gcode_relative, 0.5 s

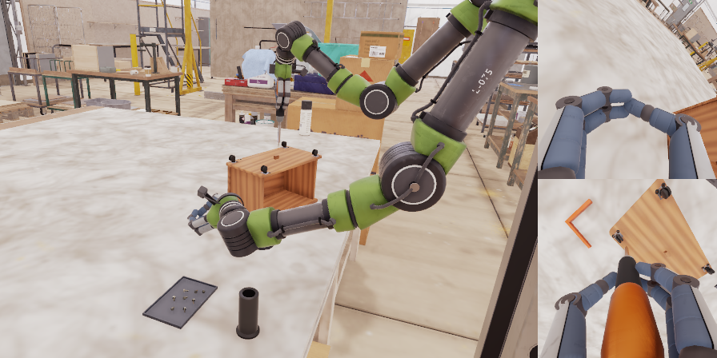R 647 -370 336, 2 3 -100, -51 86 2, 19, tips 0 -19 144, 12 19 146, -12 15 146. L 696 132 127, 84 -36 -41, -14 -86 48, 0, tips 0 5 129, 12 -4 130, -12 -4 131. Base. Camera 247 913 565, 30 -89 -35, -94 -33 4

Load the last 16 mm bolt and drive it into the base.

T1 G91 G1 X0.9 Y0.5 Z-1.6 A0.0 B0.0 C0.0 S3.8
